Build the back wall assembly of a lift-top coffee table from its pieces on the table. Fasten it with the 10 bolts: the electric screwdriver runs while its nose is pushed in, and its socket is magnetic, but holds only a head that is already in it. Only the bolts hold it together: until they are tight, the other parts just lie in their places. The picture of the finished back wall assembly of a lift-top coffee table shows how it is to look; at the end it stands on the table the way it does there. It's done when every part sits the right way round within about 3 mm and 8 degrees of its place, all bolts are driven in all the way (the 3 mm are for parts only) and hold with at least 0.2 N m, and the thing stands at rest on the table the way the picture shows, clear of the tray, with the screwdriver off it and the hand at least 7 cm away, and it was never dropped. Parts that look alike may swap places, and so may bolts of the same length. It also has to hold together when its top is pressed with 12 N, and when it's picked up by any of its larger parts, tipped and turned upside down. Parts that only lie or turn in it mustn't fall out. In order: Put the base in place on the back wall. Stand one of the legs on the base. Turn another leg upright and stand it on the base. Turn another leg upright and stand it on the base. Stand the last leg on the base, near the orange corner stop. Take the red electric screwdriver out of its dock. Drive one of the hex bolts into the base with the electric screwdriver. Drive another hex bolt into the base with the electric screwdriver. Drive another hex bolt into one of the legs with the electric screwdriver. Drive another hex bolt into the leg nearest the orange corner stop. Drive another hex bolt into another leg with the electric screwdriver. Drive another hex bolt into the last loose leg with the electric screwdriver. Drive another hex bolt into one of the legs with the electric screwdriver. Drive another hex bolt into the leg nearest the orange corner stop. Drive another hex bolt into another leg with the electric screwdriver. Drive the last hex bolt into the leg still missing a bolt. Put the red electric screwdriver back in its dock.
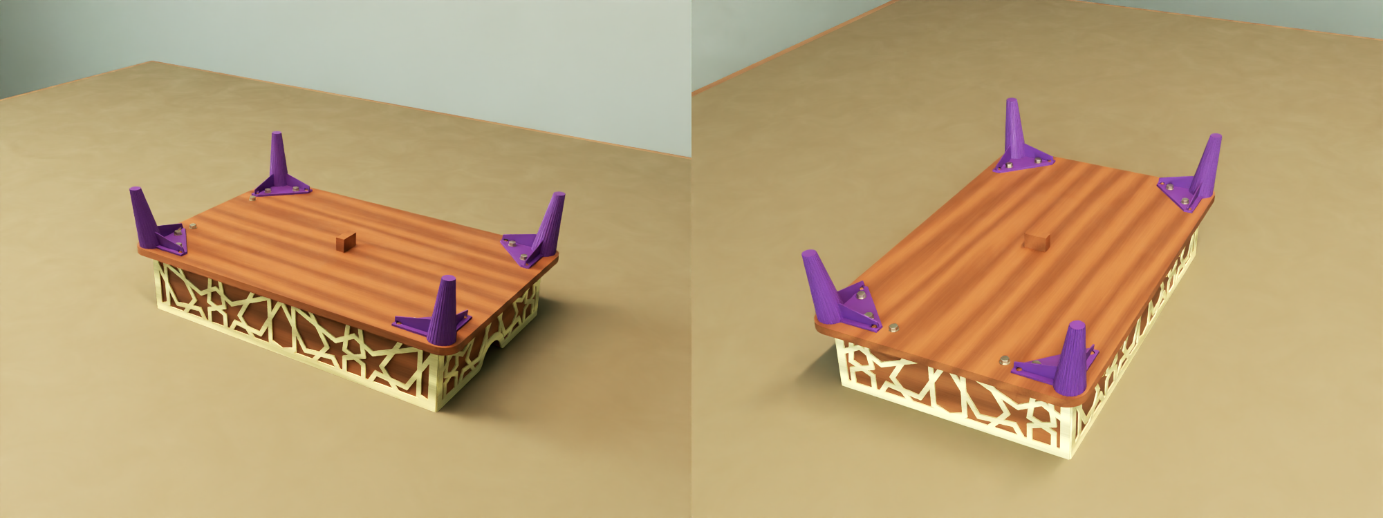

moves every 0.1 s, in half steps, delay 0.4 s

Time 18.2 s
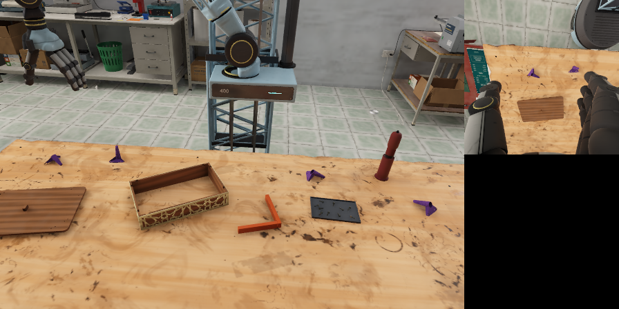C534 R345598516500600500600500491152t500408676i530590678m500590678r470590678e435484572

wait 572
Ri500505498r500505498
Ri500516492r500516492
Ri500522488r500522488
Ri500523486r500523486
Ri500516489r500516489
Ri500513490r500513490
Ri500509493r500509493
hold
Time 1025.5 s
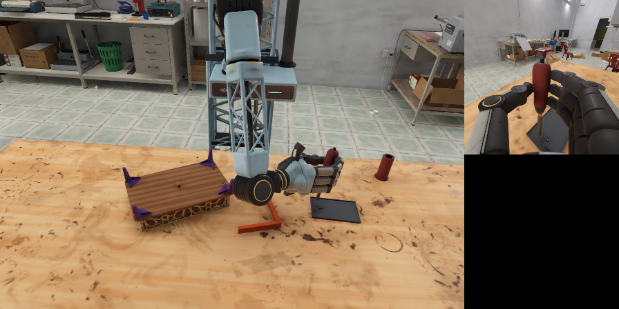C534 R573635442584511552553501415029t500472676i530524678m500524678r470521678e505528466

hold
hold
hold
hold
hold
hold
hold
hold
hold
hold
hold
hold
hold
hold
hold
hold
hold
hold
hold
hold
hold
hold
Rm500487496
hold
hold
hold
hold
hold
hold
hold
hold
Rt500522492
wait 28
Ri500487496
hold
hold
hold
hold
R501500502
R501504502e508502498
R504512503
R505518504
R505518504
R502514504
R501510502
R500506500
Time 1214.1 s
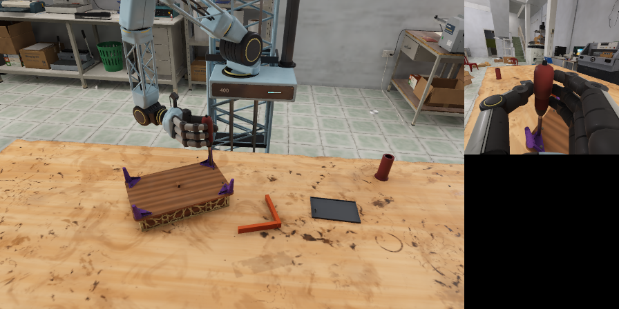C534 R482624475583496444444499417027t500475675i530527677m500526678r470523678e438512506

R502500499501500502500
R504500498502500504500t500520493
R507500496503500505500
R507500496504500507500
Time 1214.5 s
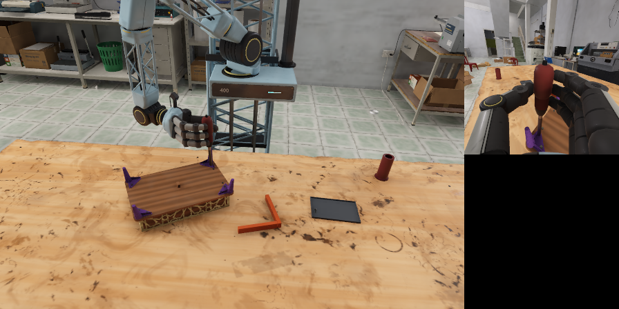C534 R482624475583496444444499417027t500475675i530527677m500526678r470523678e438512506

R507500496504500507500
R505500497
R504500498501500502500
hold
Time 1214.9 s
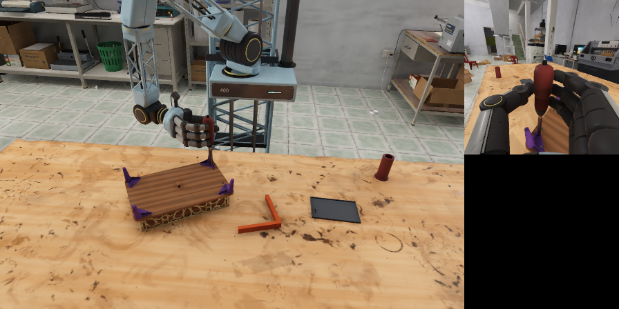C534 R483624474583499444444499417028t500475675i530527677m500526678r470523678e439511506

hold
hold
hold
hold
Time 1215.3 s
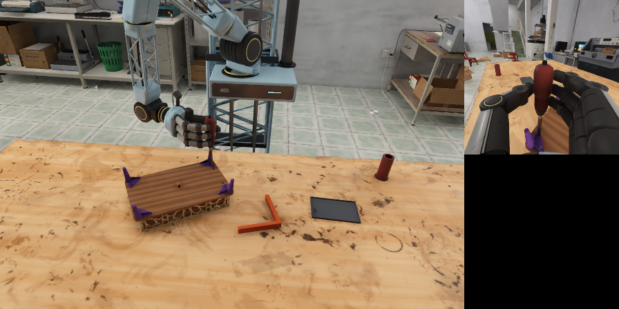C534 R484624474583502444444498417028t500475675i530527677m500525678r470522678e441508506

hold
hold
hold
hold
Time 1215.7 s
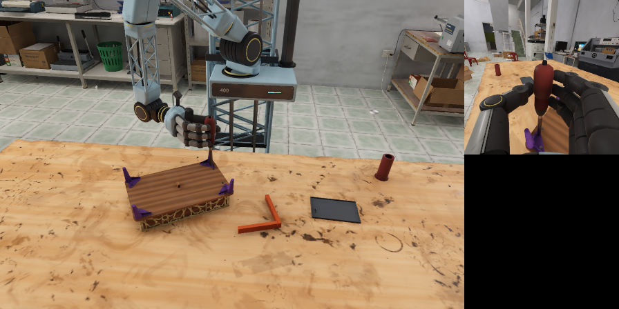C534 R484624474583502444444498417028t500475675i530527677m500525678r470522678e441508506

hold
hold
hold
hold
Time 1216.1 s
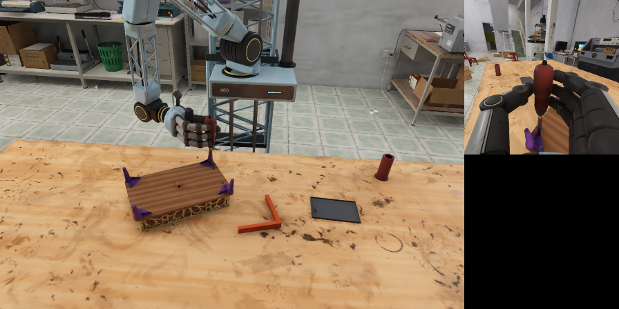C534 R484624474583502444444498417028t500475675i530527677m500525678r470522678e441508506

hold
hold
R500498500t500511497i500495499m500491498r500493498
Rt500501500i500499500m500499500r500499500
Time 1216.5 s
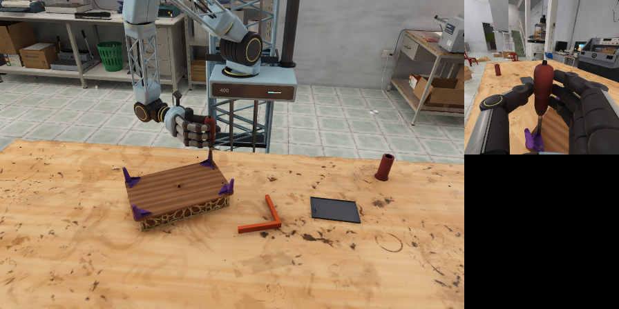C534 R484624474583502444444498417028t500475675i530527677m500525678r470522678e441508506

Rt500499500i500501500m500501500r500501500
hold
Rt500500499i500502500m500501500r500501500
Rm500501500r500501500
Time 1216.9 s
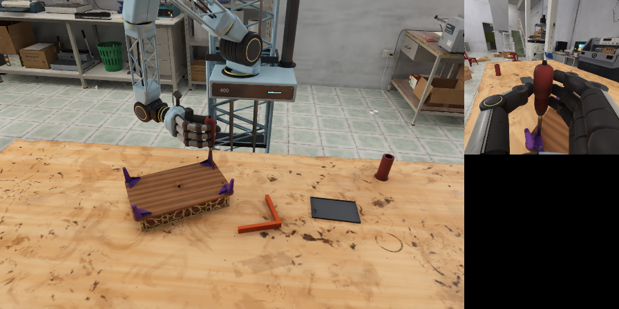C534 R483624474583502444444499417028t500474676i530527677m500526678r470523678e441508506

Rt500496500i500504500m500505500r500505500
Rt500494500i500505500m500505499r500507500
Ri500504500m500503499
Rt500497500i500501501r500503500
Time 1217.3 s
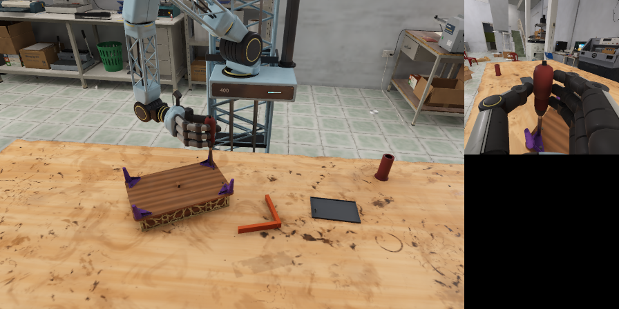C534 R484624474583502444444499417032t500472676i530528677m500527679r470524678e441508506

hold
Ri500498500
Ri500498500
hold
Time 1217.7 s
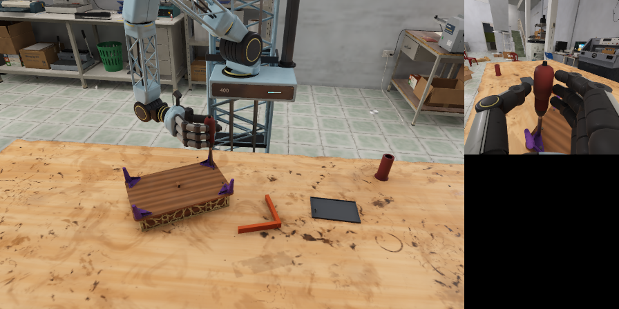C534 R484624474583502444444499417041t500467676i530533677m500531678r470530678e441508506

hold
hold
hold
hold
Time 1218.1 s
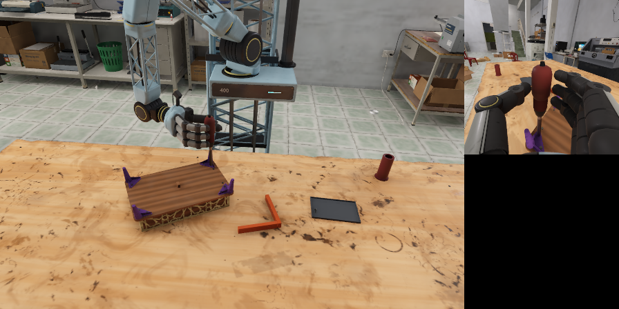C534 R484624474583502444444499417041t500467676i530531678m500531678r470531678e441508506

hold
hold
hold
hold
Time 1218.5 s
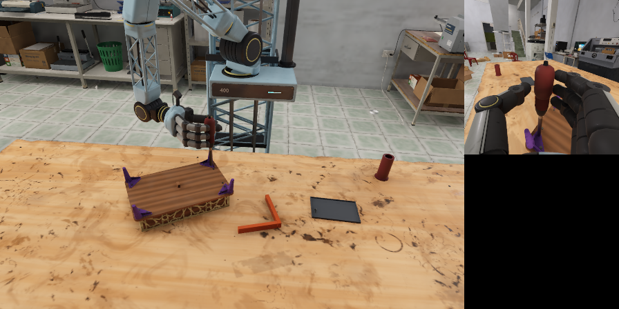C534 R484624474583502444444499417041t500467676i530531678m500531678r470531678e441508506

hold
hold
hold
R498500501
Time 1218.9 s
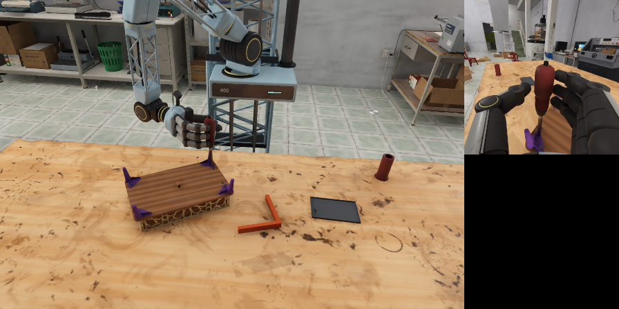C534 R484624474583502444444499417041t500467676i530531678m500531678r470531678e441508506

R496502502499500498500
R494502501500500496500
R494502501499500494500
R494500501499502494500
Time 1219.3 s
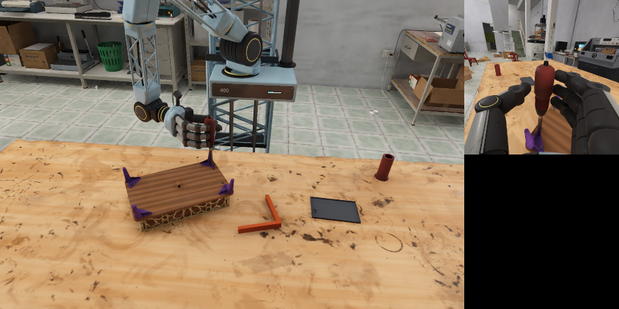C534 R484624474583502444444499417041t500467676i530531678m500531678r470531678e441508506

hold
R498500501
hold
Rt500503500i500496500m500497500r500496500
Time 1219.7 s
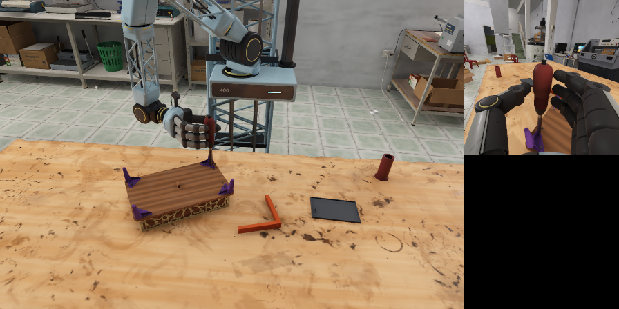C534 R482624474583499444444500417041t500467676i530531678m500531678r470531678e440510506

Rt500507500i500493500m500493500r500493500
Rt500510500i500490500m500490500r500490500
Rt500510500i500495500m500490500r500495500
Rt500504500i500495500m500496500r500495500
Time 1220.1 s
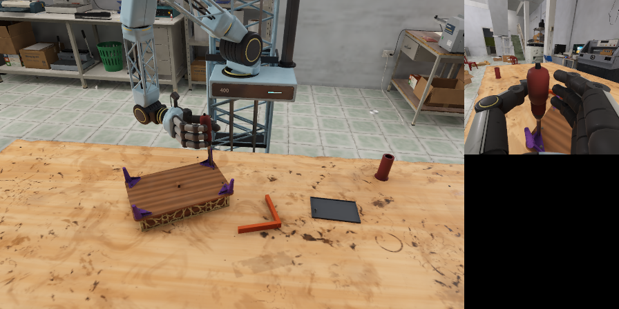C534 R482624474583498444444500417041t500467676i530531678m500531678r470531678e439511506

Rt500504500i500496500m500496500r500496500
Rt500504498i500496499r500496499
Rt500511496i500494498m500495498r500494498
Rt500511496i500494498m500495498r500494498
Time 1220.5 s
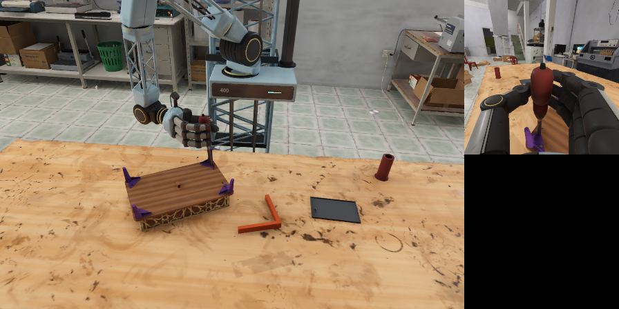C534 R482624474583498444444500417022t500476676i530523678m500521678r470522678e439511506

hold
Rt500505499m500495499r500495499
hold
Rt500502500i500499500
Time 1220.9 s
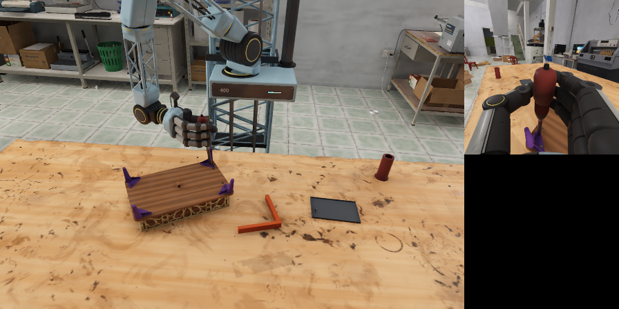C534 R482624474583498444444500417014t500481674i530517677m500519677r470518677e439511506

Rm500497499
Rt500501500m500498500r500498499
Rt500499501i500501501m500500501r500499500
Rt500498501i500502501
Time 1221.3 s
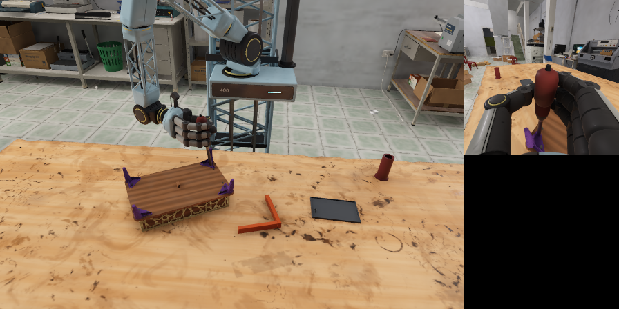C534 R482624474583498444444500417010t500484674i530515676m500517677r470517677e439511506

Rr500500501
Rr500499500
hold
hold
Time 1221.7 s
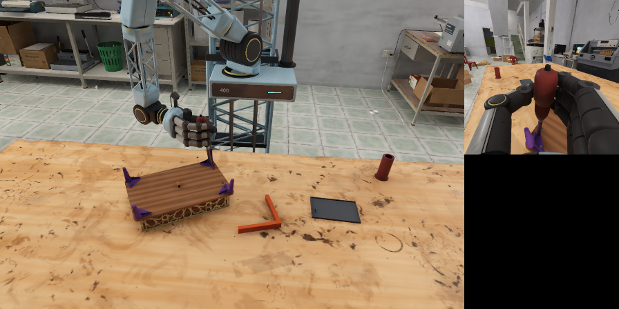C534 R482624474583498444444500417012t500482675i530515677m500517678r470517677e439511506

hold
Rt500499501r500499500
Rr500501500
hold
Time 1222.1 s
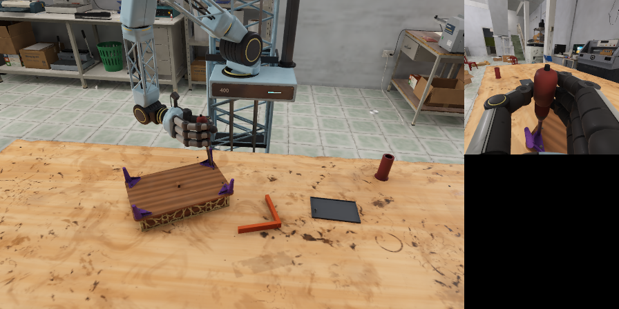C534 R482624474583498444444500417013t500481675i530516677m500517678r470517678e439511506

Ri500502501m500501500
Rt500499500r500501500
hold
Ri500501500
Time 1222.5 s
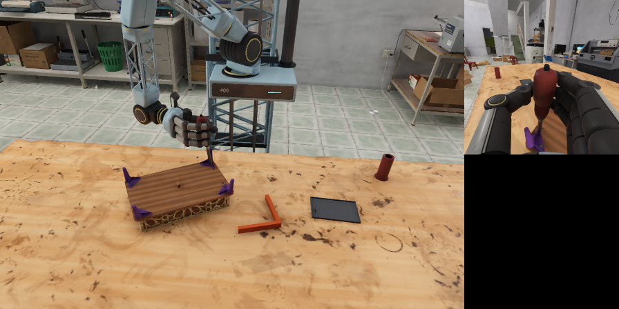C534 R482624474583498444444500417014t500480676i530516677m500517678r470517678e439511506

hold
hold
hold
hold
